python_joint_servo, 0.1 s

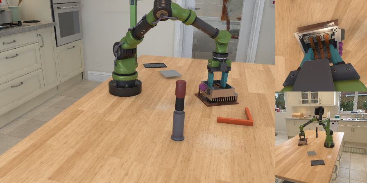R joints 33 46 56 96 -64 73 77, 446 43 71, -1 -1 -100, -87 -49 1, 56. Camera 464 -1164 485, -30 88 -36, 95 32 0
arm.servo_j([0.578, 0.811, 0.983, 1.680, -1.115, 1.275, 1.344])
arm.gripper.move(0.056)

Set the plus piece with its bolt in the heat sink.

arm.servo_j([0.577, 0.815, 0.978, 1.687, -1.118, 1.263, 1.354])
arm.gripper.move(0.048)
